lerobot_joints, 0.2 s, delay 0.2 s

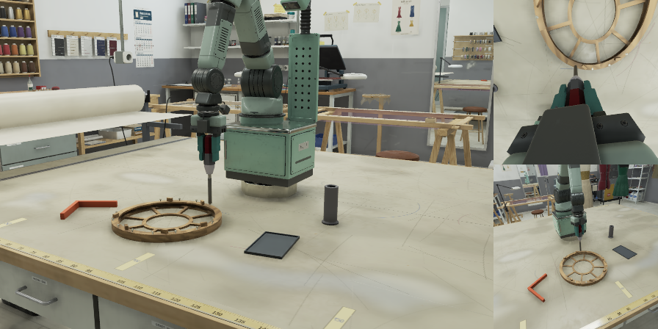R joints -8 24 -9 140 14 16 -25, 307 -31 174, 0 0 -100, 21 -98 0, 32. Camera 1460 827 465, -83 -52 -22, -53 85 0
{"j1.pos": -8.4, "j2.pos": 24.2, "j3.pos": -9.5, "j4.pos": 140.1, "j5.pos": 13.7, "j6.pos": 16.3, "j7.pos": -25.3, "grip.pos": 34}

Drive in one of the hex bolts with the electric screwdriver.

{"j1.pos": -8.1, "j2.pos": 24.4, "j3.pos": -9.3, "j4.pos": 140.0, "j5.pos": 13.8, "j6.pos": 16.5, "j7.pos": -25.4, "grip.pos": 0}
